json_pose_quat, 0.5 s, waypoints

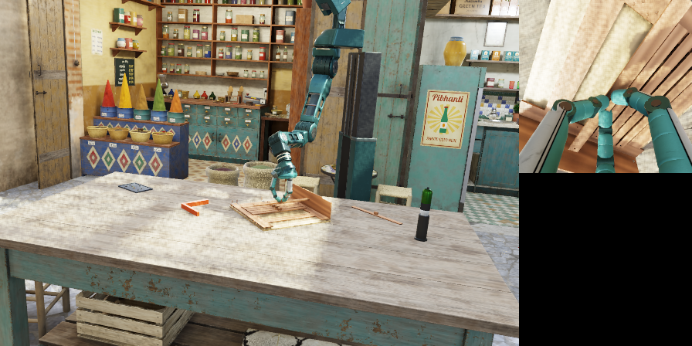R 345 389 78, 0 -1 -100, 30 -95 1, 8, tips 0 -4 150, 15 9 151, -14 8 152. Base. Camera 796 2104 605, -19 -95 -23, -98 18 5
{"arm": {"position": [0.345, 0.389, 0.078], "rotation": [0.003, 0.988, 0.154, -0.002], "gripper": 0.008, "thumb": [0.000, -0.004, 0.150], "index": [0.015, 0.009, 0.151], "middle": [-0.014, 0.008, 0.152]}, "base": [0.000, 0.000, 0.000]}

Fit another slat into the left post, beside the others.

{"arm": {"position": [0.339, 0.394, 0.044], "rotation": [0.001, 0.989, 0.150, 0.001], "gripper": 0.000, "thumb": [0.000, -0.001, 0.148], "index": [0.000, 0.004, 0.144], "middle": [0.001, 0.003, 0.144]}}
